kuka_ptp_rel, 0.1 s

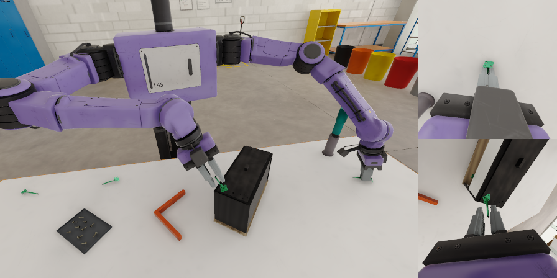R joints 87 32 82 112 -95 -68 113, 483 23 957, 32 37 -87, 7 91 42, 18. L joints 88 60 44 54 -58 -48 57, 520 626 779, 14 19 -97, 79 -61 0, 4. Torso joints 787. Base. Camera 824 -102 1334, -79 25 -56, 33 94 -4

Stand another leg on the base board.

R: PTP_REL {A1 1.32, A2 0.91, A3 0.45, A4 1.34, A5 1.72, A6 -0.84, A7 -0.81}
L: PTP_REL {A1 2.88, A2 1.61, A3 -0.46, A4 2.60, A5 0.01, A6 -1.85, A7 1.64}
L: GRIP(0.0)
